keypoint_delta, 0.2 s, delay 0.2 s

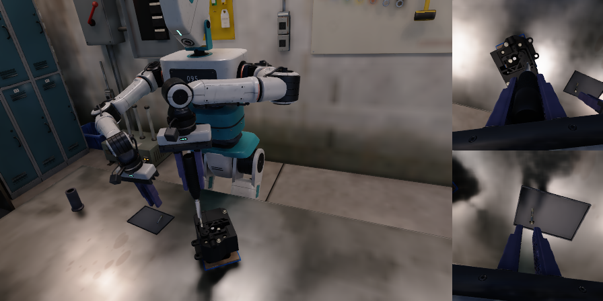R -305 615 781, 17 98 13, -90 10 42, 18. L -130 451 640, 1 100 1, -100 1 -2, 33. Base. Camera 703, -4 48 87, 100 9 0

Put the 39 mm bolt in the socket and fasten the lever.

R514510506465509496470502485 L500499500532499501468500500
